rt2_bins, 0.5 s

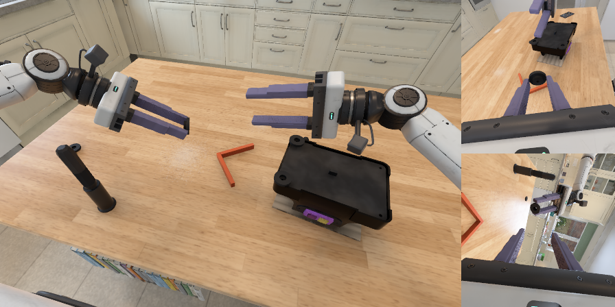R 548 72 265, 6 97 -22, -9 22 97, 62. L 506 236 210, 30 -76 -57, -93 -35 -2, 39. Base. Head 15 47. Camera 147 20 548, 66 18 -73, 26 -97 0

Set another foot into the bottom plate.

0 123 139 129 136 132 128 141 133 61 160 71 110 134 197 128 128 128 128 128
